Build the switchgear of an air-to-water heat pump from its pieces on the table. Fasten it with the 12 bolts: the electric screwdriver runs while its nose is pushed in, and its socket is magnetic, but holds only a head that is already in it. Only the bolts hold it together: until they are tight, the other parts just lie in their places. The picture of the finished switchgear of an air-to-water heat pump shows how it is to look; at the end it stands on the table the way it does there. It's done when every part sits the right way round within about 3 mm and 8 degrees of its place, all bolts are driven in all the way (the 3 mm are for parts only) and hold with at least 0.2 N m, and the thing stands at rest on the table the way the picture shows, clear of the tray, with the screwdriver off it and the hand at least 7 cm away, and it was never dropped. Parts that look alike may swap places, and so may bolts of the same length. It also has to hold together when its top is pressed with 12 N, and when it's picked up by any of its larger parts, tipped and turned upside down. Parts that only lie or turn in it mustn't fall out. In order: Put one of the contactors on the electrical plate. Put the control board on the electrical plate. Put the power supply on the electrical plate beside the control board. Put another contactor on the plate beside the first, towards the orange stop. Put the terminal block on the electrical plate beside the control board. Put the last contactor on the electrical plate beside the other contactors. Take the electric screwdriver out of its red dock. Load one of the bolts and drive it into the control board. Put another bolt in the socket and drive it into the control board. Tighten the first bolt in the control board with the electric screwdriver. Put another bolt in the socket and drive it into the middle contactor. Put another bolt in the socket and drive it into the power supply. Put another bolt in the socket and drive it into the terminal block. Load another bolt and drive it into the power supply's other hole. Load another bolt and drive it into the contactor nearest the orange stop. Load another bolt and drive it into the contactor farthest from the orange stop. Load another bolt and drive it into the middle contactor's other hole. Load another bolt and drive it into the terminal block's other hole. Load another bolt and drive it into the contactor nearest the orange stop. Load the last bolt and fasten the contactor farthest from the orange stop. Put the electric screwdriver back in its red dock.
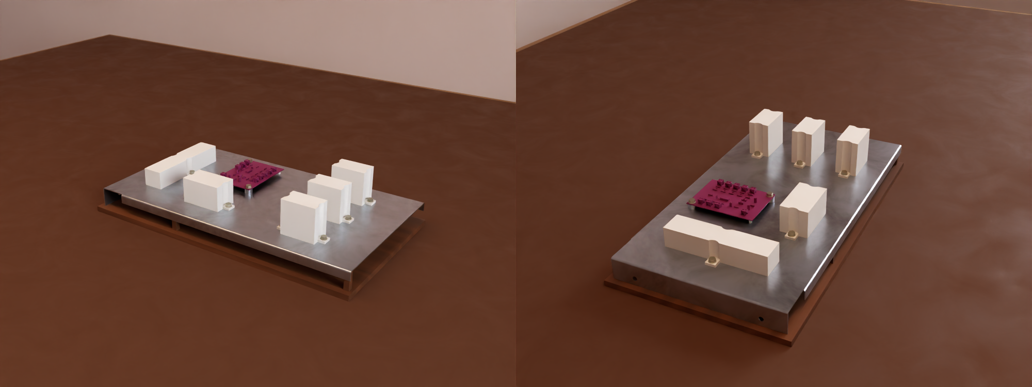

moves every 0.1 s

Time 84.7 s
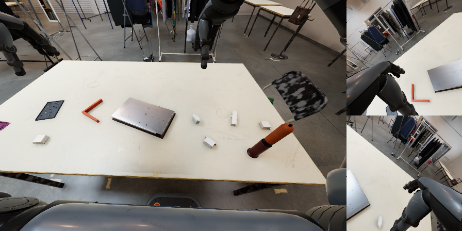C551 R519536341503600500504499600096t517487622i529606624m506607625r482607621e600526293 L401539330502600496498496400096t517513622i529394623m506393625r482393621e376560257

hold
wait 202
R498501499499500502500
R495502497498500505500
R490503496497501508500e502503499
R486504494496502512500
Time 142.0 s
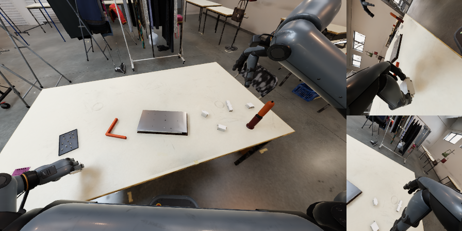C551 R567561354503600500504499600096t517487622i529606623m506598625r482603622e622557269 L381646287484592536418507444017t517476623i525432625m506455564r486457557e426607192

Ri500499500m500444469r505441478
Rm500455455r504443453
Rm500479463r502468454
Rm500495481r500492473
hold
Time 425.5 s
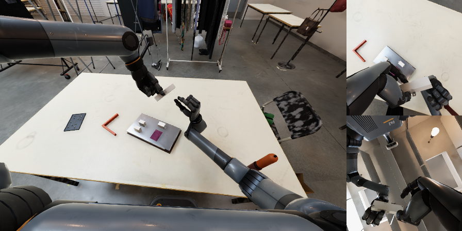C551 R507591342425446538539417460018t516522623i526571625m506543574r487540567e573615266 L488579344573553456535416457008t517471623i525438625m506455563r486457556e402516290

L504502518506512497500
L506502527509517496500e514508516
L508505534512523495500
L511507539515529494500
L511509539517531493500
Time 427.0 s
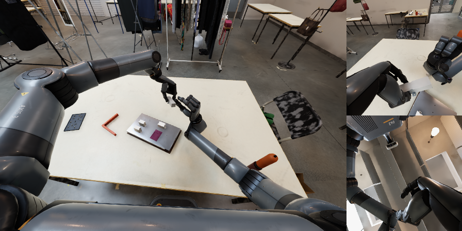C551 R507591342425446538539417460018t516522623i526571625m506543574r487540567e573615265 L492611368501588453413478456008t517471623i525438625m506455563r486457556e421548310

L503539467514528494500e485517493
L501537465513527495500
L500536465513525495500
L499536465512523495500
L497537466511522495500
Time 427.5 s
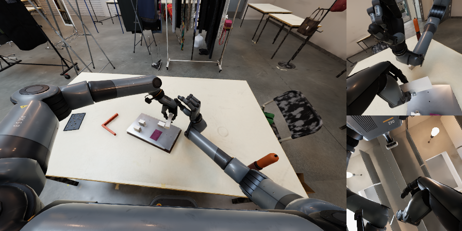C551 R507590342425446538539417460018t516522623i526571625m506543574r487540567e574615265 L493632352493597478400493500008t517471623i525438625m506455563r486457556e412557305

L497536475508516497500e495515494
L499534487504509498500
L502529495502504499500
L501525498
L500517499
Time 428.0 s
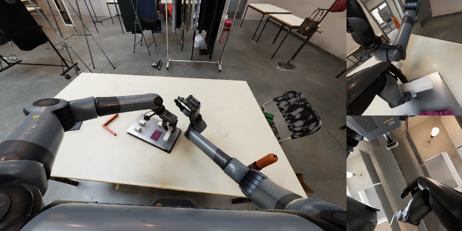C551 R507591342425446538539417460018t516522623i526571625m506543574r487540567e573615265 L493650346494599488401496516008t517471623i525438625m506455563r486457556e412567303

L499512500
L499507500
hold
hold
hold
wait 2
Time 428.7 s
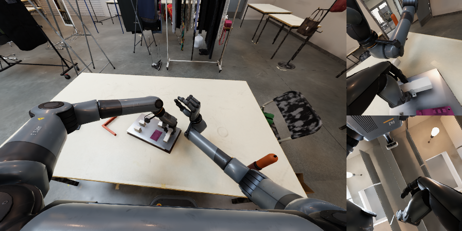C551 R507591342425446538539417460018t516522623i526571625m506543574r487540567e573615265 L493653346494599488401496516008t517471623i525438625m506455563r486457556e413569303

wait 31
Lt502488497
hold
hold
hold
hold
hold
hold
hold
hold
Lt503487497
hold
hold
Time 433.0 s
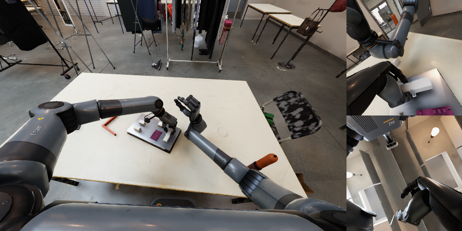C551 R507591342425446538539417460018t516522623i526571625m506543574r487540567e573615265 L493653346494599488401496516008t516471623i525438625m506455563r486457556e413569303

hold
Li499513495
hold
hold
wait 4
L501501500499501500500
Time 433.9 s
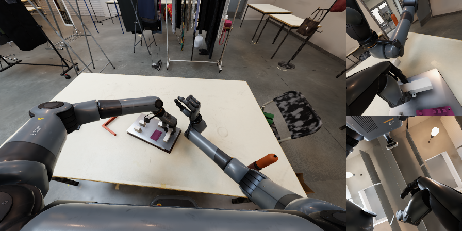C551 R507591342425446538539417460018t516522623i526571625m506543574r487540567e573615265 L493653346494599488401496516008t516471623i525439625m506455563r486457556e413569303

L501504499498501499500
L501506499497501499500
L500506499
L500504499
L499502499500497500500
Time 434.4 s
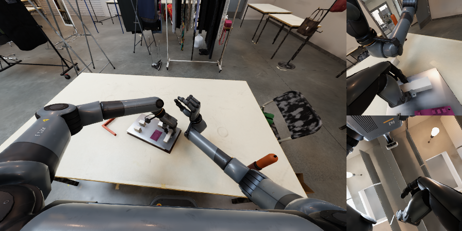C551 R507591342425446538539417460018t516522623i526571625m506543574r487540567e573615265 L493656345495599485401497517008t516471623i525439625m506455563r486457556e415571303

L499501499t504487497
L500501499500503500500
L501501499500507500500
L501501501e506499503
L500501502500499500500
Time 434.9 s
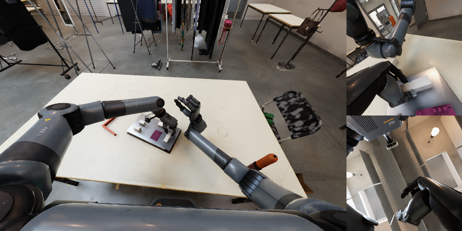C551 R507592342425446538539417460018t516522623i526571625m506543574r487540567e573616265 L493656346494599485402497521006t518469623i525440624m506455563r486457556e416571304

L499501502500495500500
L499501500500495500500t500489497i499512496
L499501500500499500500
L500500499500503500500
L500500500500502500500
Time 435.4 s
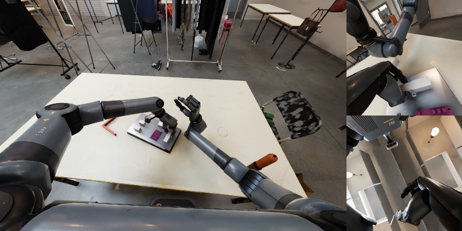C551 R507592342425446538539417460018t516522623i526571625m506543574r487540567e573615266 L493656345494599484402497518004t516468623i525441624m506455563r486457556e415571303

Lt502489497i499512496
L500500500500499500500
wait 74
Lt502491497i499510496
Lt501496499i500504499
Lt500501500i500499500
Lt500501500i500499500
Lt500502500i500499500
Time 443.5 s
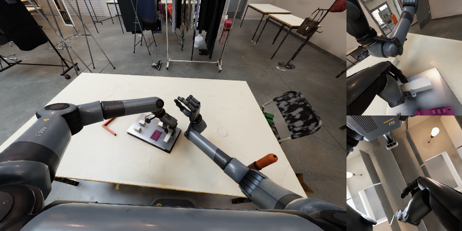C551 R507592342425446538539417460018t516522623i526571625m506543574r487540567e573615266 L493656346495599484402497517006t516470623i525440625m506455563r486457556e415571303

Lt500502500i500498500
Lt500504500i500496500
Lt500504500
Lt500504500i500498500
hold
hold
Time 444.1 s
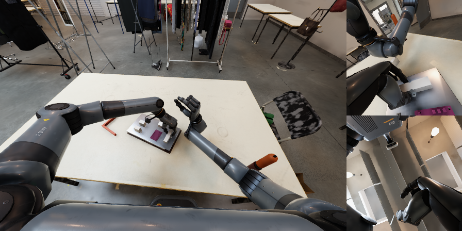C551 R507592342425446538539417460018t516522623i526571625m506543574r487540567e573615266 L493656346495599484402497517013t516474623i525436625m506455563r486457556e415571303

L500496500
L500491500
L499483501t500499500i500499500m500501504r500501503
L498477501t501499500i500498500m500500506r500502506
L499477501m500500506r500502508
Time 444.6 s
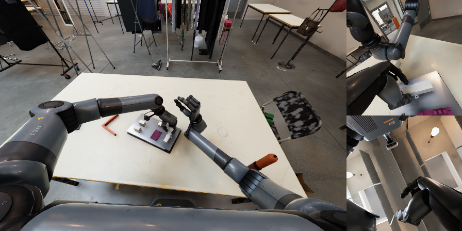C551 R507592342425446538539417460018t516522623i526571625m506543574r487540567e573615265 L493650346495599485402497517013t516474623i525435625m506456567r487459559e413568303

L500484501t501499501m500500506r500501506e497489502
L500491501m500501505r500500504
Lm500501504r500500502
hold
Lr500500501
hold
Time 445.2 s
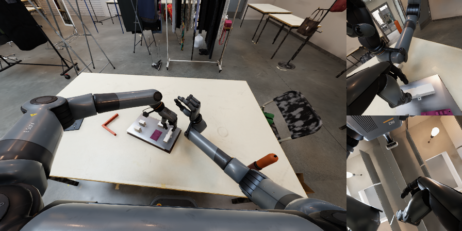C551 R507591342425446538539417460018t516522623i526571625m506543574r487540567e573615265 L493645346495599484402497517012t517473624i525434625m506456574r487459567e412564304

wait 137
Lt500501500i500499500
R503498501498500499500 L504499499501498500500t500506500i501494500
R508495502495501498500 L510498498501494500500
R517490503491504496500 L519497497502488501500
R526485503487506493500 L528495496503482501500
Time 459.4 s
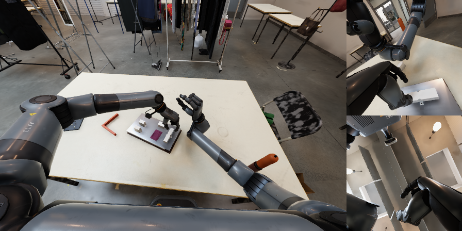C551 R511589343424452544535413465018t516522623i526571625m506543574r487540567e578616261 L497644345495599485400497508020t517479624i526428625m506456574r487459567e412563304

R532481504483507492500 L534493495503478501500
R534478504481507491500 L536491494503476500500
R534477504480508491500 L537491493504476500500e508498505
R537480504478509490500 L539491493504476500500e510518501
R540483504477509489500 L542492494504474500500
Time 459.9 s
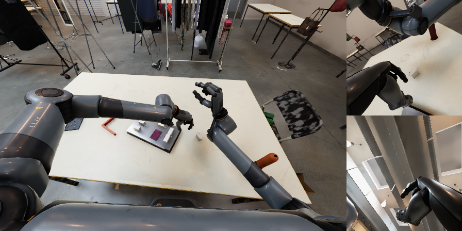C551 R529578346426486566515401496018t516522623i526571625m506543574r487540567e595613242 L516639341499599490406495466021t517479624i526428625m506456574r487459567e416562306

R543487502475510488500 L545492495505472500500
R545493502473512487500 L546496495505472500500
R547500501472512487500 L538506496505477500500
R547507500472512487500 L525518497503484500500
R545515498473511487500 L511521498502492500500
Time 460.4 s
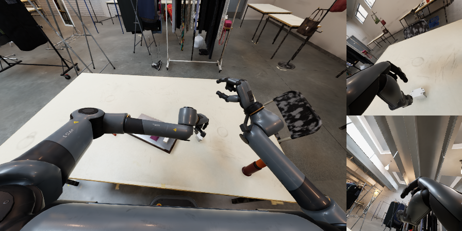C551 R552576348443538573496410543018t516522623i526571625m506543574r487540567e612599226 L536641338501600496429498429021t517479624i526428625m506456574r487459567e432580306

R543520497474511487500 L502516498
R540523496475511488500 L499509499
R537525496477510489500
R534529496478509489500
R531533496479508489500
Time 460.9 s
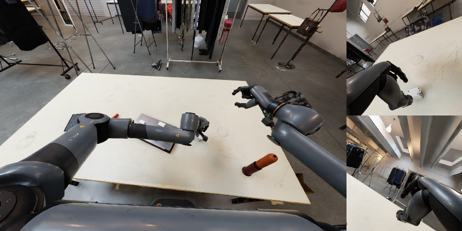C551 R574590346468578554490440580018t516522623i526571625m506543574r487540567e626573220 L537646337502600497431499428021t517479624i526428625m506456574r487459567e434583304

R529536495480508490500
R528537493481507491500
R527538492482507491500
R527538492483507491500e504476513
R528538492484507492500 Le500497502
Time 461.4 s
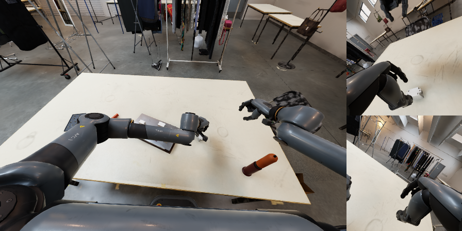C551 R589610342488596527495473596018t516522623i526571625m506543574r487540567e629557225 L537646337502600498431499428021t517479624i526428625m506456574r487459567e434583304

R528539492484506492500
R524534492485506493500
R518526493488505494500
R512518495491503495500
R507512497494502497500
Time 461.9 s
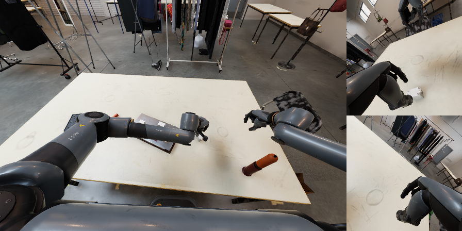C551 R601627338502600503503497600018t516522623i526571625m506543574r487540567e630553232 L537646337502600498431499428021t517479624i526428625m506456574r487459567e434582305

R503506499
R501502500499500499500
hold
hold
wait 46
L500500500
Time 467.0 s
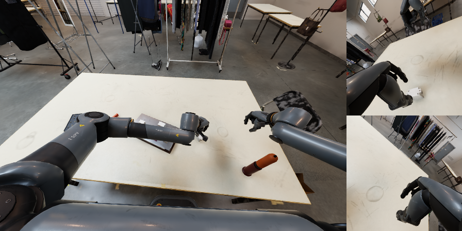C551 R602628338503600500503500600018t516522623i526571625m506543574r487540567e630554233 L537646337502600498431499428021t517479624i526428625m506456574r487459567e434582305

L500504500500501500500
L500509501500502500500
L500516501500503500500
L500521501500504500500
L500520500
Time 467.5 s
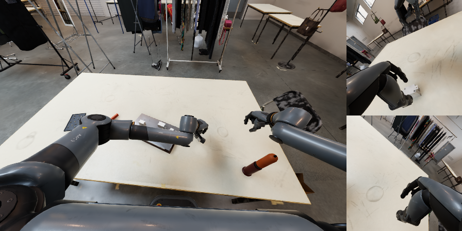C551 R602628338503600500503500600018t516522623i526571625m506543574r487540567e630554233 L537653338501600497427499431021t517479624i526428625m506456574r487459567e435585304

L500516499
L501511499500501499500
L501508500
L500504500500500500500
hold
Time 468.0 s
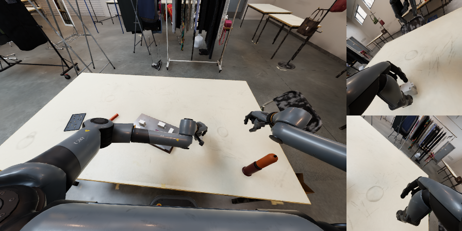C551 R602628338503600500503500600018t516522623i526571625m506543574r487540567e630554233 L538658338502600497427499432021t517479624i526428625m506456574r487459567e436588302

L500500500
Lt500496500i500502500
Lt500493500i500504500
Li500504500
Lt500494500i500504500
Lt500496500i500504500
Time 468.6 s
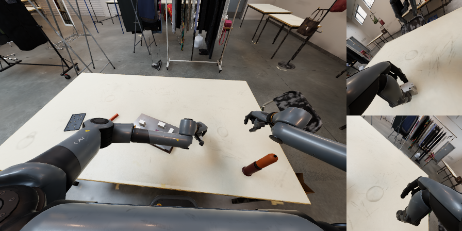C551 R602628338503600500503500600018t516522623i526571625m506543574r487540567e630554233 L538658338502600497427499432011t517471624i525433625m506456574r487459567e436588302

Lt500495500i500504500
Lt500495500i500505500
Lt500497499i500502499
Lt501493498i500506498m500500499r500500498
Lt501488496i499511496m500500497r500500497
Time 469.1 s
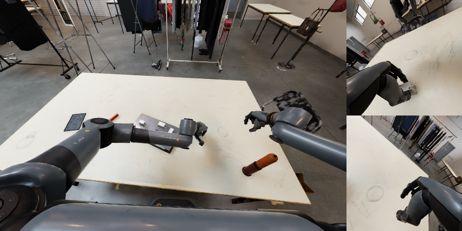C551 R602628338503600500503500600018t516522623i526571625m506543574r487540567e630554233 L538658338502600497427499432007t517469624i525435625m506456574r487459566e436588302

L500499500t502487496i499512496r500500497
L500496500i499513496m500500497r500500497
L500491500m500500497r500500497
L500487500m500500497r500500497
L500485501m500500497r500500497e498490506
